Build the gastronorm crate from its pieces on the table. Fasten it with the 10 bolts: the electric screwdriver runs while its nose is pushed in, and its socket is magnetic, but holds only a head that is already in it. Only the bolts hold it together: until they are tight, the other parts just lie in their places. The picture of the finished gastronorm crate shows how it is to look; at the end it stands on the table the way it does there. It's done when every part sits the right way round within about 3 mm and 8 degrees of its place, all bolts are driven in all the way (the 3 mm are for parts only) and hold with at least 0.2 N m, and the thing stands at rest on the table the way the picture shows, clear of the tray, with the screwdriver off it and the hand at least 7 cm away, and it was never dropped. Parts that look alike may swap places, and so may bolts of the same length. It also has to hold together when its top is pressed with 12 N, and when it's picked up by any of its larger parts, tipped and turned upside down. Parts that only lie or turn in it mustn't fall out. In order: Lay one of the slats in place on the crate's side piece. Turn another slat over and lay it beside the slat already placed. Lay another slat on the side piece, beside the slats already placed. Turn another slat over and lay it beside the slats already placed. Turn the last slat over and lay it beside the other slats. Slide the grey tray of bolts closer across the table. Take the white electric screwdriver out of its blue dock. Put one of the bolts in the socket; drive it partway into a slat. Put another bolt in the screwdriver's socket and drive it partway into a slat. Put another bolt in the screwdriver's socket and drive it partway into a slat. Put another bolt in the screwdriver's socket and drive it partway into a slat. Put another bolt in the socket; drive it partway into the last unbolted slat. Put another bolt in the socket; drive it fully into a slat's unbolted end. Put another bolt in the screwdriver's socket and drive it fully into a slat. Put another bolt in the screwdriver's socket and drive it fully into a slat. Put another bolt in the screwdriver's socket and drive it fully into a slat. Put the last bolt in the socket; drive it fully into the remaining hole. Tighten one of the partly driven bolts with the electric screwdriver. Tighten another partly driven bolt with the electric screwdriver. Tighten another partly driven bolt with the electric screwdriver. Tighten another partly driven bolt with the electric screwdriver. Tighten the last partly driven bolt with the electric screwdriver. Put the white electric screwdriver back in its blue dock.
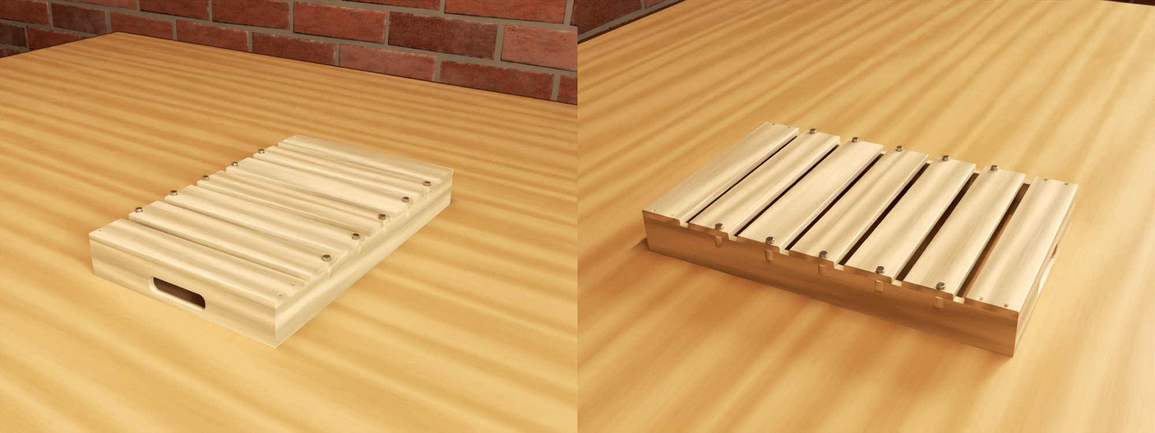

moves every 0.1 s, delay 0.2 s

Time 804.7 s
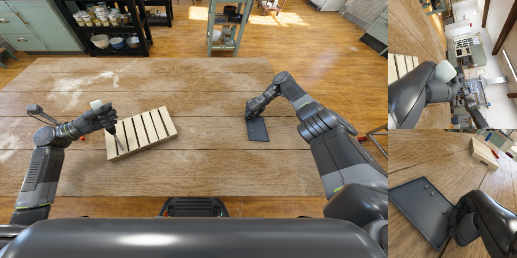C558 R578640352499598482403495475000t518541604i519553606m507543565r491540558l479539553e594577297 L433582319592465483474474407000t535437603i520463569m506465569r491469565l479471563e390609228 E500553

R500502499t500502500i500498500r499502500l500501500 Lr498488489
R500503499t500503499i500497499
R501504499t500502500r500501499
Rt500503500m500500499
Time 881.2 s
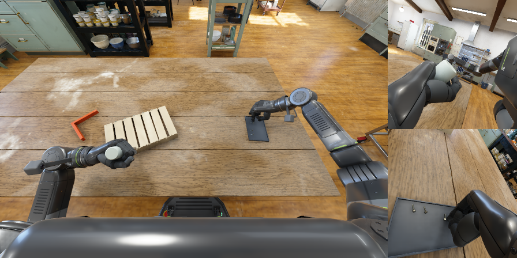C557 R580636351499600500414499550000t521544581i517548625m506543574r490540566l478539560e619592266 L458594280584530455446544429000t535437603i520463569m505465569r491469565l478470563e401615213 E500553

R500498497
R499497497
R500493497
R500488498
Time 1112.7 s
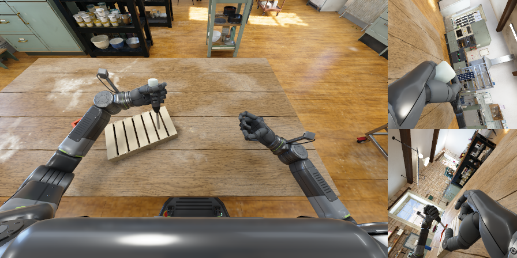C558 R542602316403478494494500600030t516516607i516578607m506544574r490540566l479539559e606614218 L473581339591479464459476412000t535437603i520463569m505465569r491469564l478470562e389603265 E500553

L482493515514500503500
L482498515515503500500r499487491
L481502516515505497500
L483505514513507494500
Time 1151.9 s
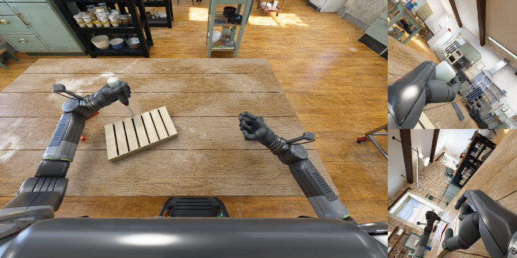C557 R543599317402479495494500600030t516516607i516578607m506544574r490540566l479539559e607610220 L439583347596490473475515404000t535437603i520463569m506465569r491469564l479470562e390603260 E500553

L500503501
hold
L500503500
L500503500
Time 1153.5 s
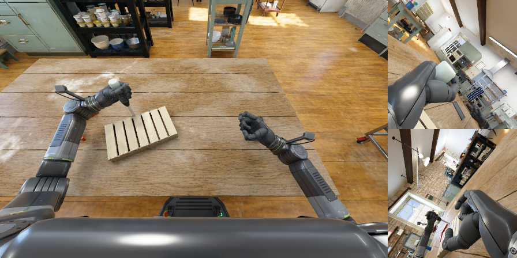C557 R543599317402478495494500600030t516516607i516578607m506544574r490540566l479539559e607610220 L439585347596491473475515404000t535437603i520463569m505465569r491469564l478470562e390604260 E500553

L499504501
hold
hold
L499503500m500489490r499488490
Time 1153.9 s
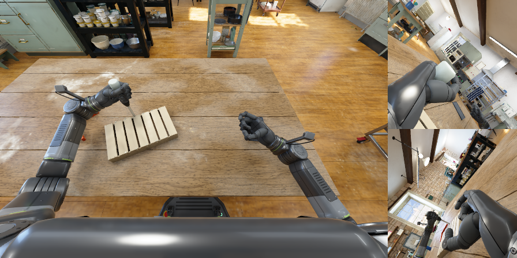C557 R543599317402478495494500600030t516516607i516578607m506544574r490540566l479539559e607610220 L439585347596491473475515404000t535437603i520463569m505465569r491469564l478470562e391604260 E500553

hold
hold
hold
hold
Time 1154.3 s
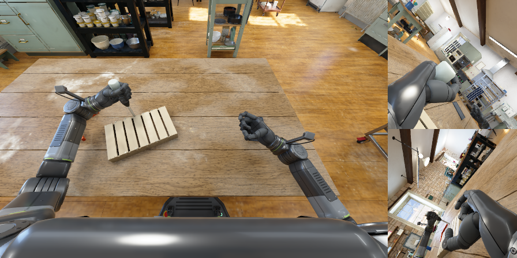C557 R543599317402478495494500600030t516516607i516578607m506544574r490540566l479539559e607610220 L439585347596491473475515404000t535437603i520463569m505465569r491469564l478470562e391604260 E500553

L500504501
Ll500489485
Lr499488489
hold
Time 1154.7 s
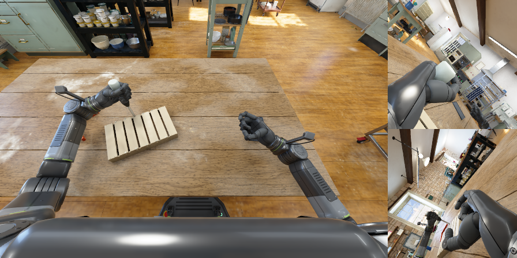C557 R543599317402478495494500600030t516516607i516578607m506544574r490540566l479539559e607610220 L439585347596491473475515404000t535437603i520463569m505465569r491468565l478470563e391604260 E500553

hold
hold
hold
Lr498488489
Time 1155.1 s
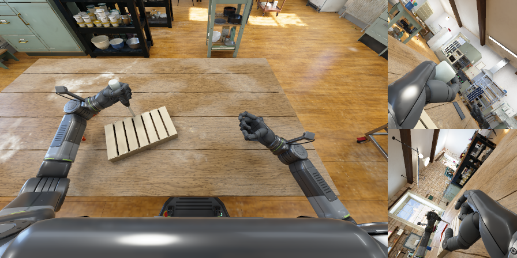C557 R543599317402478495494500600030t516516607i516578607m506544574r490540566l479539559e607610220 L439585347596491473475516404000t535437603i520463569m506465569r491469564l478470562e391604260 E500553

hold
hold
hold
hold
hold
hold
hold
Ll499490484
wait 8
L500502501
L500502500500500501500l500489485
L501502499501500501500
L502502497502500502500
L504502496503500503500
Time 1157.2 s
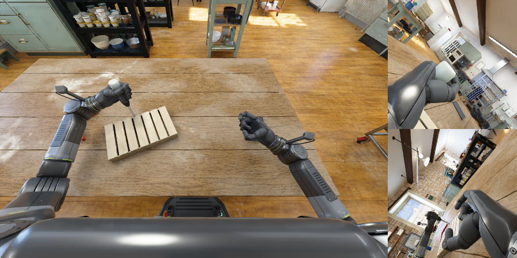C557 R543599317402478495494500600030t516516607i516578607m506544574r490540566l479539559e607610220 L440585346596492473474516405000t535437603i520463569m506465569r491469564l478470562e391604260 E500553

L506503493505500504500
L509505490507500506500
L512508486510500509500
L514510483512500511500e495502487
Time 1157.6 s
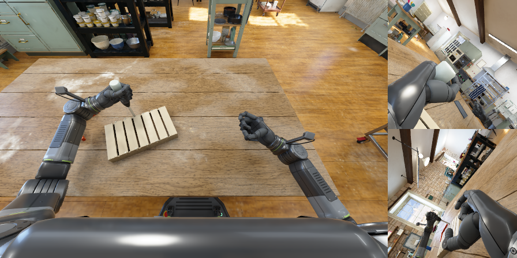C558 R543599317402478495494500600030t516516607i516578607m506544574r490540566l479539559e607610220 L442586344596497473474520406000t535437603i520463569m506465569r491469564l479470562e390604258 E500553

L515512482513500511500
L514514482514500512500
L513514483513500511500
L512511486511500509500
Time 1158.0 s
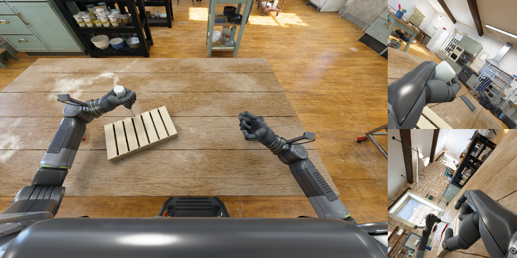C558 R545599315403479493493500600030t516516607i516578607m506544574r490540566l479539559e610611219 L449590334596515475472531409000t535437603i520463569m506465569r491469564l479470562e391606248 E500553

L509505490508500507500
L506498493505500505500
L504494495
L503493497
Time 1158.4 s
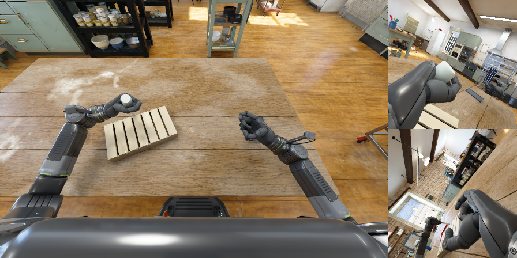C558 R545599315403479493493500600030t516516607i516578607m506544574r490540566l479539559e610610219 L454595328593530478467540414000t535437603i520463569m506465569r491469564l478470562e391606244 E500553

L502495499
L501497500
hold
hold
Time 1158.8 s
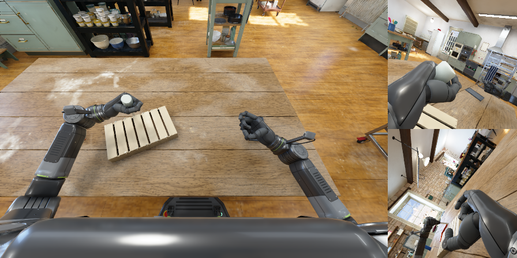C557 R544600319402479494494500600030t516516607i516578607m506544574r490540566l479539559e608611222 L454594333592531477466540415000t535437603i520463569m506465569r491469564l478470562e389607250 E500553

hold
Ll499489485
hold
hold
hold
hold
Lr499488490
hold
hold
hold
Li501491486
hold
hold
Ll500489485
hold
L500498500501500501500
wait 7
L500499500
hold
hold
Lm499489491
Lr498488489
hold
hold
hold
hold
Ll499489486
Lm500489491
hold
hold
hold
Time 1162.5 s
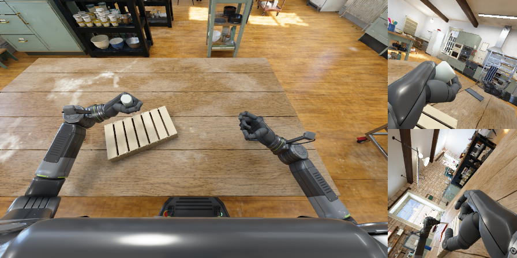C557 R544600319402479494494500600030t516516607i516578607m506544574r490540566l479539559e608611222 L454594333592531478466541415000t535437603i520463569m505465569r491469564l479470562e389607250 E500553

hold
hold
Li501491487r499488489
hold
Ll500489485
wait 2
Lm500489490
L499497501499499502500
L497495503497498502500e492491499
L492491505494496503500r499488490
L488488507491494504500l499489485
L485486509488494503500
L484486510488494501500
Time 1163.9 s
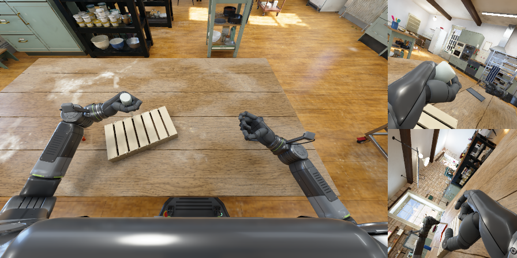C558 R543599317402479495494500600030t516516607i516578607m506544574r490540566l479539559e607610219 L451591332593532479468534412000t535437603i520463569m506465569r491469564l479470562e383601247 E500553

L482486511488495498500
L481487510490497495500
L479488510491499491500
L479490510492501488500
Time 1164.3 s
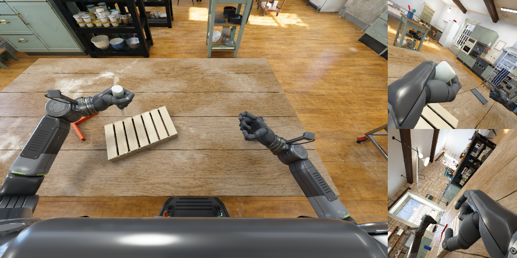C558 R543600320402479494494500600030t516516607i516578607m506544574r490540566l479539559e607612223 L444587339594527481476518405000t535437603i520463569m506465569r491469564l478470562e379597252 E500553

L479490510494502486500
L480490509496503485500
L481493508498503486500
L484495506499503488500r498488489
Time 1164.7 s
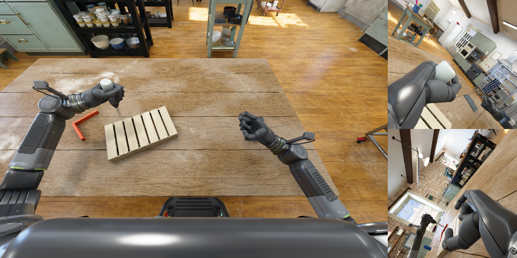C558 R543600320402479494494500600030t516516607i516578607m506544574r490540566l479539559e607612223 L435582343597507478477513403000t535437603i520463569m506465569r491469564l478470562e382599255 E500553

L489498503500503492500
L494500501501502495500
L497503500
L499503500
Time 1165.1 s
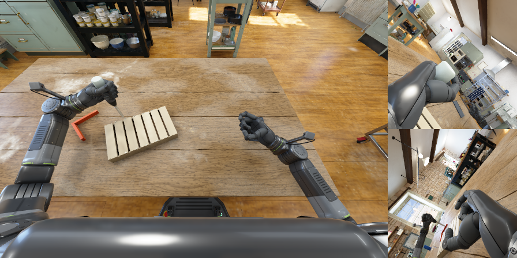C558 R541598318403479494493500600030t516516607i516578607m506544574r490540566l479539559e606610221 L427578342596491475476515404000t535437603i520463569m506465569r491469564l478470562e385600256 E500553

L500502500500500501500
hold
L501500500
hold
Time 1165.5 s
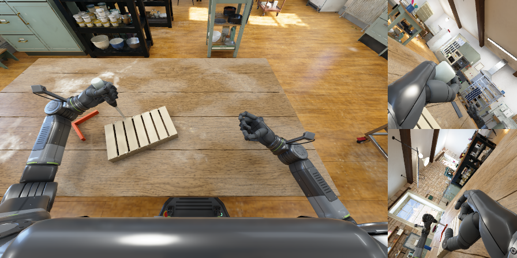C558 R543600320402479494494500600030t516516607i516578607m506544574r490540566l479539559e607612223 L428582345596490474475515404000t535437603i520463569m506465569r491469564l478470562e386602259 E500553

Li500491487
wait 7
Li501491487
L501500499
L501502499
L501503499r499488490e498499498
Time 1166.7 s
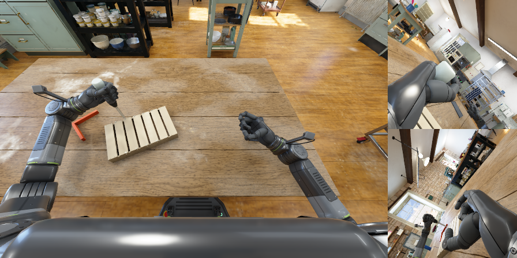C558 R543600320402479494494500600030t516516607i516578607m506544574r490540566l479539559e607612223 L429582345596490474475515404000t535437603i520463569m506465569r491469564l478470562e386603259 E500553

L501503500l500489484
hold
L501500500
hold
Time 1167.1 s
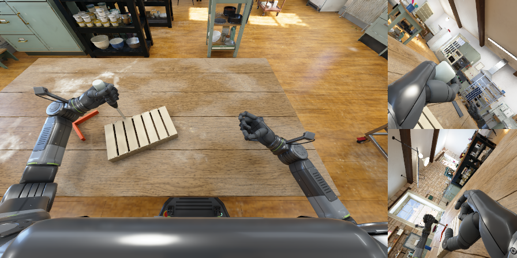C558 R541598318403479494493500600030t516516607i516578607m506544574r490540566l479539559e606610221 L427582342596490474476515404000t535437603i520463569m506465569r491469564l478470562e385601255 E500553

L501500499
hold
hold
hold
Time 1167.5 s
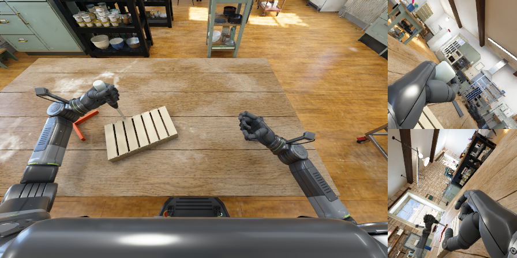C558 R541598318403479494493500600030t516516607i516578607m506544574r490540566l479539559e606610221 L427582342596490474476515404000t535437603i520463569m506465569r491469564l479470562e385601255 E500553

Lr499488489
hold
hold
Ll499489485
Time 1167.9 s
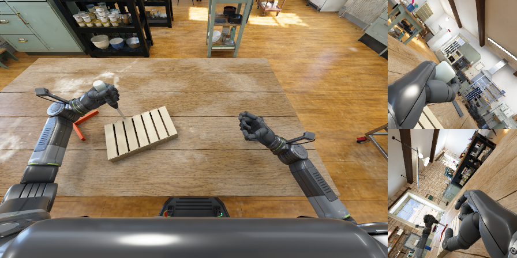C558 R541598318403479494493500600030t516516607i516578607m506544574r490540566l479539559e606610221 L427582342596490474476515404000t535437603i520463569m506465569r491469564l479470562e385601255 E500553

hold
hold
L501500500
hold
L500501500m499489491r498488490
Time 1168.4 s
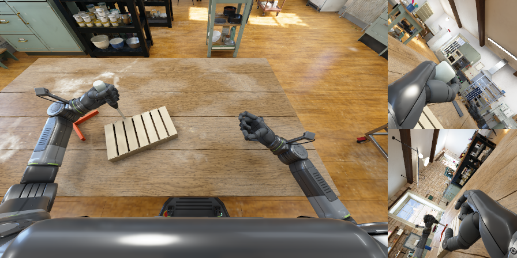C558 R541598318403479494493500600030t516516607i516578607m506544574r490540566l479539559e606610221 L427582342596490474476516404000t535437603i520463569m506465569r491469564l478470562e385601255 E500553

L500502500i501491487l500489485
L500503501
L500504501
L500504501
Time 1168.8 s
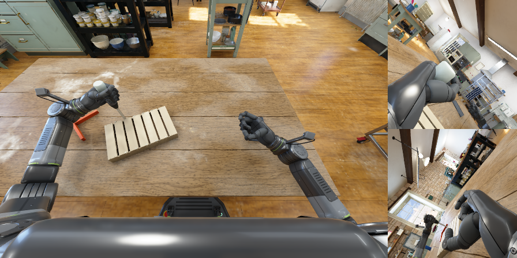C558 R543599317402479495494500600030t516516607i516578607m506544574r490540566l479539559e607610219 L429583342596490473475516404000t535437603i520463569m505465569r491469564l479470562e386601256 E500553

hold
L500503500
hold
L500503501
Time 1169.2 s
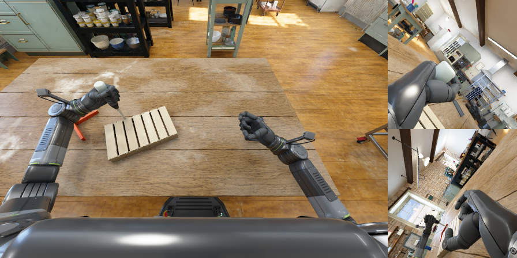C558 R543599317402479495494500600030t516516607i516578607m506544574r490540566l479539559e607610219 L429584342596490473475516404000t535437603i520463569m505465569r491469564l479470562e387602256 E500553

L500503501
hold
L500503500
hold
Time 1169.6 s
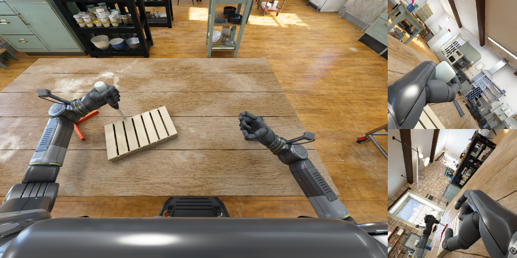C558 R543599317402478495494500600030t516516607i516578607m506544574r490540566l479539559e607610220 L429584342596490473475516404000t535437603i520463569m505465569r491469564l479470562e387602256 E500553

L499503500m500489491
hold
L500503501
L500503501
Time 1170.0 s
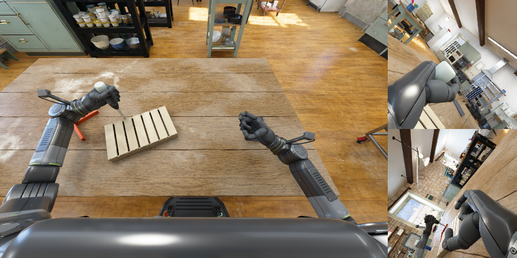C558 R543599317402478495494500600030t516516607i516578607m506544574r490540566l479539559e607610219 L429584342596491473475516405000t535437603i520463569m505465569r491469564l479470562e387602256 E500553

hold
hold
hold
hold
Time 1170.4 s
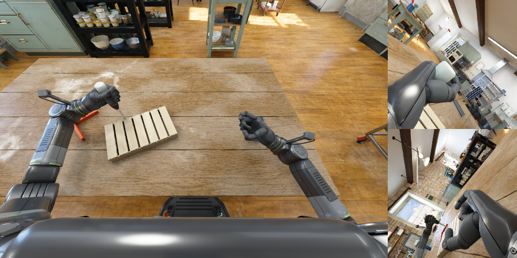C558 R543599317402479495494500600030t516516607i516578607m506544574r490540566l479539559e607610220 L429584342596491473475516404000t535437603i520463569m505465569r491469564l479470562e387602256 E500553

Lr499488489l499489486
hold
L500503501
Lm500489490
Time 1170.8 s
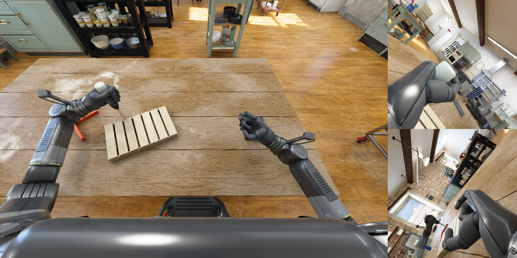C558 R543598317402479495494500600030t516516607i516578607m506544574r490540566l479539559e607610220 L429584342596491473475516404000t535437603i520463569m505465569r491469564l478470562e387602256 E500553

hold
L500503500
hold
hold
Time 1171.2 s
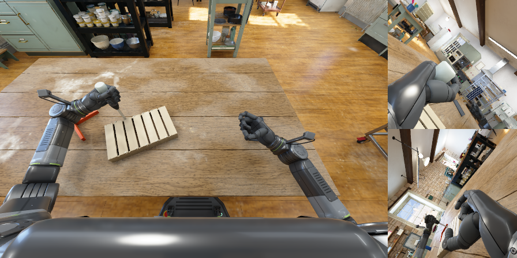C558 R543598317402479495494500600030t516516607i516578607m506544574r490540566l479539559e607610220 L429585342596491473475516404000t535437603i520463569m506465569r491469564l478470562e387602256 E500553

L500503501
hold
Ll499489485
hold
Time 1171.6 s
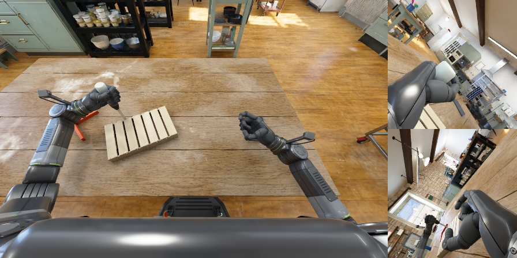C558 R543598317402479495494500600030t516516607i516578607m506544574r490540566l479539559e607610220 L429585342596491473475516404000t535437603i520463569m506465569r491469564l478470562e387602256 E500553

L500503500
hold
Lm499489490r498488489
hold
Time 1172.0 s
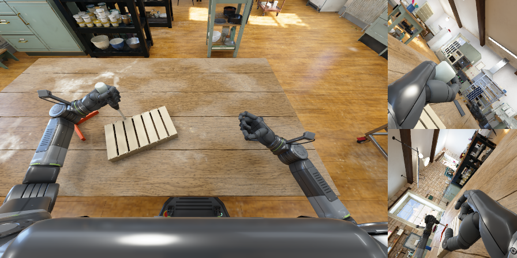C558 R543598317402479495494500600030t516516607i516578607m506544574r490540566l479539559e607610220 L429585342596491473475516404000t535437603i520463569m505465569r491469564l478470562e387602256 E500553

Li501491486
hold
Ll500489485
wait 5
Lm500489490
hold
hold
hold
Lr499488489
hold
Ll499490484
hold
L500503500
L501502499500500500500
L502502498501500501500
L503502496502500502500
L505502494503500503500
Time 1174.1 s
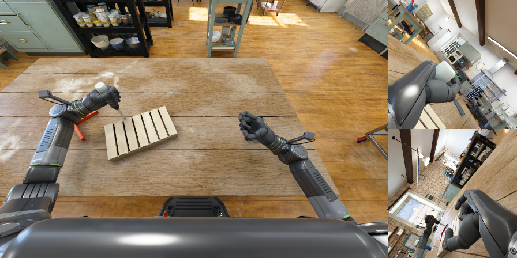C558 R543599317402479495494500600030t516516607i516578607m506544574r490540566l479539559e607610220 L429585341596492473475517405000t535437603i520463569m506465569r491469564l478470562e387602255 E500553

L508504491506500505500
L511506488508500507500l500489485
L514509485510500509500
L516511483512500511500
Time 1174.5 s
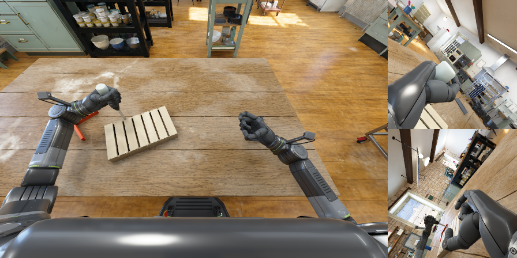C558 R543598317402479495494500600030t516516607i516578607m506544574r490540566l479539559e607610219 L432586338596499473474522406000t535437603i520463569m506465569r491469564l478470562e386603252 E500553

L516513482513500512500
L516514482513500511500e498502484
L513512484512501510500
L511508487510501508500
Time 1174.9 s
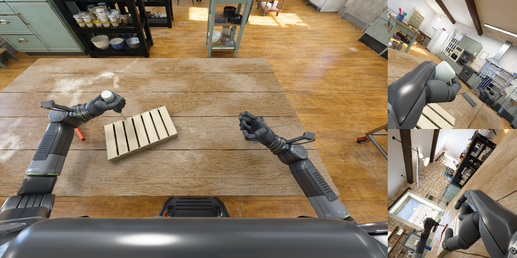C558 R543598317402479494494500600030t516516607i516578607m506544574r490540566l479539559e607610219 L438591331595518475470533411000t535437603i520463569m506465569r491469564l478470562e386604246 E500553

L508501491506500505500r498488490
L506496494503500503500
L503494496
L502493498501500501500
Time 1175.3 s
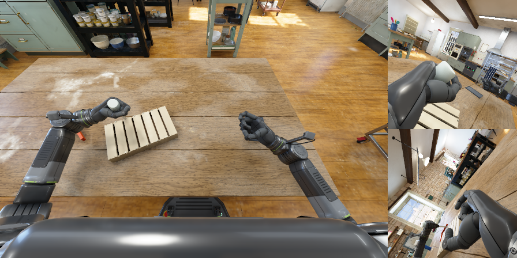C558 R543600320402479494494500600030t516516607i516578607m506544574r490540566l479539559e607612223 L442596329593530477466540415000t535437603i520463569m506465569r491469564l478470562e385606245 E500553

L501495499m500489491
hold
hold
hold
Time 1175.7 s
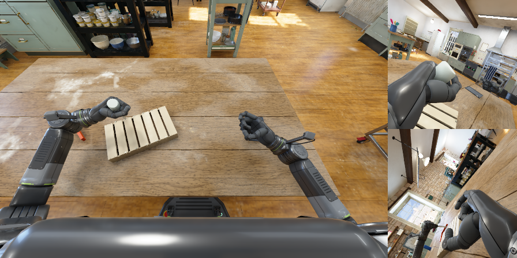C558 R543600320402479494494500600030t516516607i516578607m506544574r490540566l479539559e607612223 L443594328593530478466541415000t535437603i520463569m506465569r491469564l478470562e385605245 E500553

hold
hold
Lm499489491
hold
hold
hold
hold
hold
hold
hold
hold
Ll499489486
hold
Li500491487
Lr499488489
Lm500489490l500489485
Li501491487
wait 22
Ll499489485
hold
hold
hold
hold
hold
L499498500
L498496501499499502500
L495493503496498503500
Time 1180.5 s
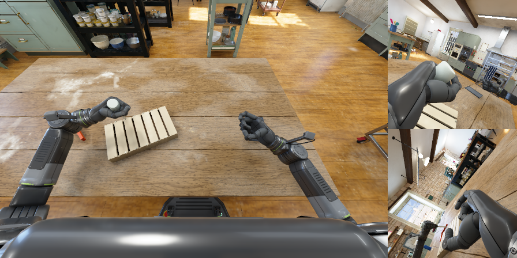C558 R543600320402479494494500600030t516516607i516578607m506544574r490540566l479539559e607612223 L443594328593530477466541415000t535437603i520463569m505465569r491469564l478470562e385605244 E500553

L491489506493496504500
L487487508490495504500
L484485509489494503500m500489490
L482485509490494501500
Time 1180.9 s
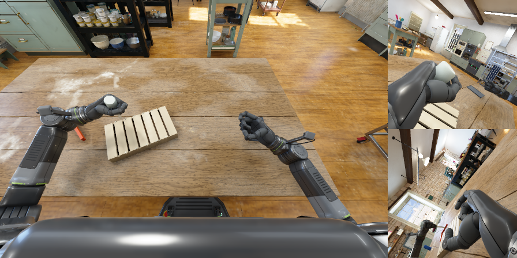C558 R543600320402479494494500600030t516516607i516578607m506544574r490540566l479539559e607612223 L439591330592532479469531410000t535437603i520463569m505465569r491469564l478470562e381600245 E500553

L480486510491495497500i502491487
L480488511492496493500
L480489511493498489500
L480490511494500487500i501491487
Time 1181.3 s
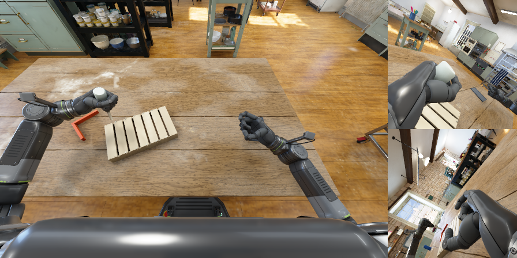C558 R543600320402479494494500600030t516516607i516578607m506544574r490540566l479539559e607612223 L431585335595525481476519405000t535437603i520463569m506465569r491469564l478470562e377596245 E500553

L480492510495502485500e506506513
L480493509495503485500l499489484
L483494508496504486500
L486495506497505490500e511508517
